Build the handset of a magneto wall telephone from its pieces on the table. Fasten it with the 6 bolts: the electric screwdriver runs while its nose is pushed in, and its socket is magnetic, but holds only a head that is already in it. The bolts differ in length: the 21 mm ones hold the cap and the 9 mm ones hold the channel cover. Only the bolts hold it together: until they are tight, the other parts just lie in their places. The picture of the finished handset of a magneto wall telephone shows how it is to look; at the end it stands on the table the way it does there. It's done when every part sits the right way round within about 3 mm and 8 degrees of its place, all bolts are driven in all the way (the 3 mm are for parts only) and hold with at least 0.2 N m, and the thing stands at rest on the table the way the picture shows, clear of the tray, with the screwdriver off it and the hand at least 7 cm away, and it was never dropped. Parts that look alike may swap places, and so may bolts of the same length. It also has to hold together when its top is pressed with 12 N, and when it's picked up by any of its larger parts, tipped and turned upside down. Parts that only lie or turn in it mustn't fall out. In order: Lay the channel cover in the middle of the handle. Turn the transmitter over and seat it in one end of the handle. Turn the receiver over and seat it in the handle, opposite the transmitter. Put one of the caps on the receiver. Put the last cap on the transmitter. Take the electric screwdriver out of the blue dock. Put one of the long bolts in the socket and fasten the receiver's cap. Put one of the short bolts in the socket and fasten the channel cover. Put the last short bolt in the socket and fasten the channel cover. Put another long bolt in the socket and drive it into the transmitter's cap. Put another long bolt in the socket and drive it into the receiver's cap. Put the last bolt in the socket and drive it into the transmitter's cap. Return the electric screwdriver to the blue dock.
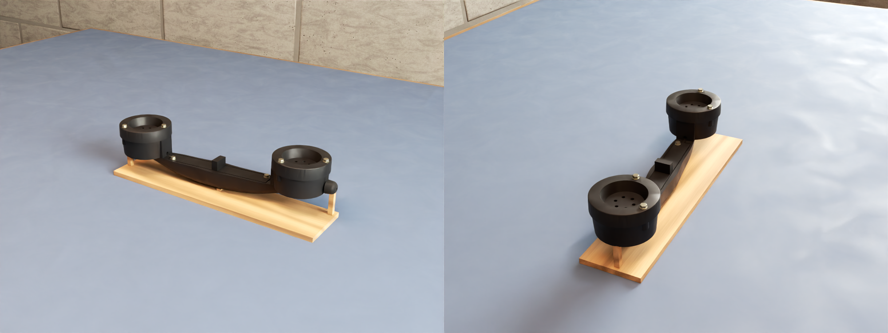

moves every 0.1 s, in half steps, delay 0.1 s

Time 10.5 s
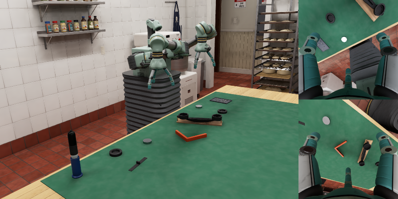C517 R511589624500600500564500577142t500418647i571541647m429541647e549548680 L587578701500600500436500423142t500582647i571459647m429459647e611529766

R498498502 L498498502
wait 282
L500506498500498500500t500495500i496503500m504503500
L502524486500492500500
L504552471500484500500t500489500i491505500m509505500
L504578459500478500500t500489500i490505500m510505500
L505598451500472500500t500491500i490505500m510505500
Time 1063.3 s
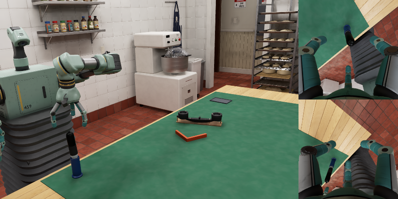C517 R370597445500600500418500558070t500457645i537521645m463521646e301549446 L416595510492599509421499439118t500567647i558467647m442467646e454547566

hold
hold
hold
hold
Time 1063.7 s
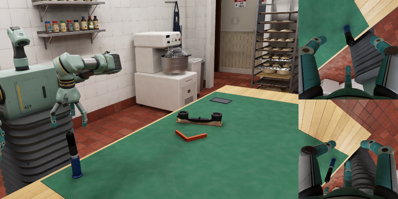C517 R370597445500600500418500558070t500457645i537521645m463521646e301549446 L416595510492599509421499439118t500567647i558467647m442467646e454547566

done
